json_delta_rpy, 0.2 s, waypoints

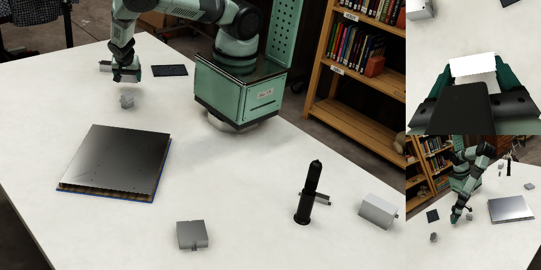R 214 -384 821, -34 -40 -85, -78 63 2, 74. Camera 1040 1033 1687, -54 -62 -57, -78 62 7

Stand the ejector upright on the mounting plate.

{"arm": {"position": {"x": 51.0, "y": 67.1, "z": 44.3}, "rotation": {"roll": 16.1, "pitch": -11.7, "yaw": 16.9}, "grip": 0.68}}
